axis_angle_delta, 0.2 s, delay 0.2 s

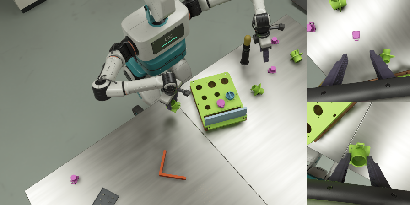R 381 -176 113, -14 5 -99, 34 -93 -9, 45. L 489 344 171, 8 14 -99, 86 -51 0, 61. Base. Camera 1211 -631 1663, -49 21 -85, 58 80 -14

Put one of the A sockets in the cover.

right position: 0.4 9.9 0.7; rotation: -0.07 0.13 -0.99 18.0; gripper: 3.4
left position: 0.0 0.0 0.0; rotation: -0.97 -0.12 0.20 0.1
base: 0.0 0.0 0.0
